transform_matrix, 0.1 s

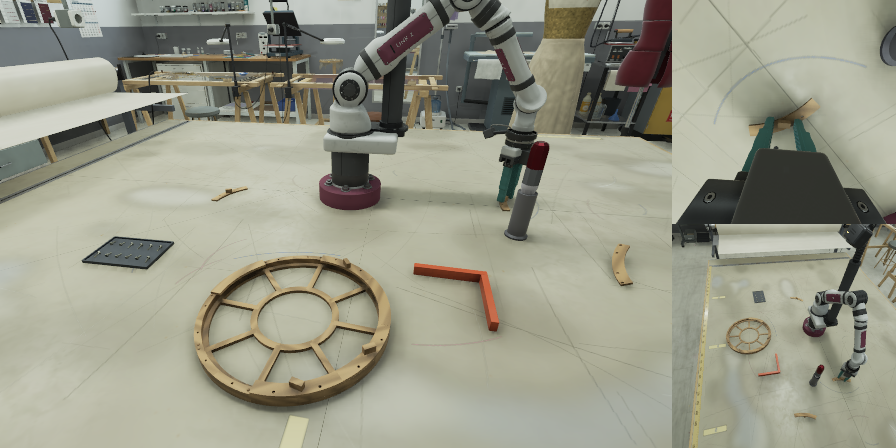R -37 416 20, 0 0 -100, 71 -70 0, 28. Camera 882 136 418, -85 -17 -49, -19 98 -1
matrix: 0.704 0.710 -0.002 -0.037 0.710 -0.704 0.002 0.416 0.000 -0.003 -1.000 0.020; gripper: 0.028

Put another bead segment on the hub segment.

gripper: 0.000
